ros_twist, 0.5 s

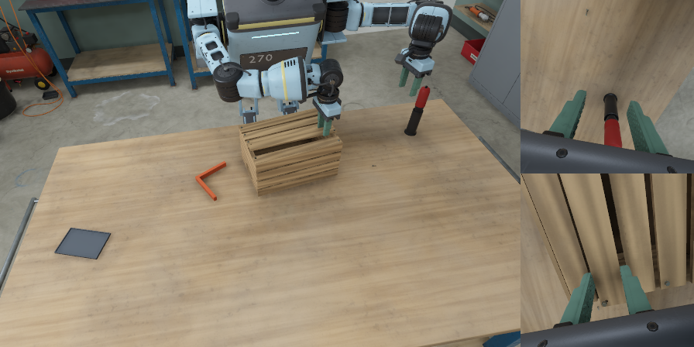R 461 111 185, 0 0 -100, -99 -17 0, 33. L 399 420 265, 0 0 -100, -99 -16 0, 52. Base. Camera 1331 -203 931, -68 7 -73, 15 99 -4

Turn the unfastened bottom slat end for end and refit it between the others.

right_twist: {linear: {x: 0.000, y: 0.000, z: 0.000}, angular: {x: 0.00, y: 0.00, z: 0.00}}
right_gripper: {position: 0.024}
left_twist: {linear: {x: 0.000, y: 0.000, z: 0.000}, angular: {x: 0.00, y: 0.00, z: 0.00}}
left_gripper: {position: 0.052}
cmd_vel: {linear: {x: 0.000, y: 0.000}, angular: {z: 0.000}}
